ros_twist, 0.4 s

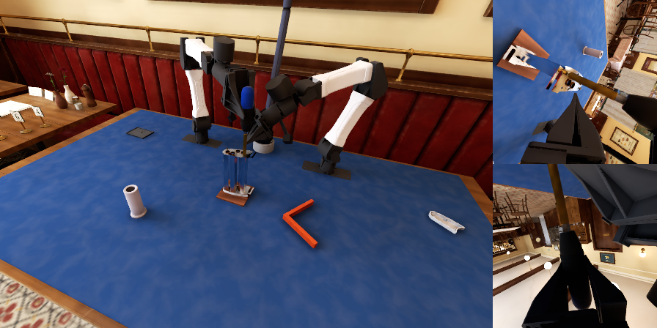R 352 36 314, 63 76 -18, -77 64 -2, 34. L 317 22 203, 42 -69 -59, 31 -50 81, 0. Camera 900 226 560, -77 -26 -58, -35 94 4

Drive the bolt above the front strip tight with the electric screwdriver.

right_twist: {linear: {x: 0.001, y: 0.001, z: -0.003}, angular: {x: -0.01, y: 0.01, z: 0.00}}
right_gripper: {position: 0.024}
left_twist: {linear: {x: 0.000, y: 0.000, z: 0.000}, angular: {x: 0.00, y: 0.00, z: 0.00}}
left_gripper: {position: 0.000}
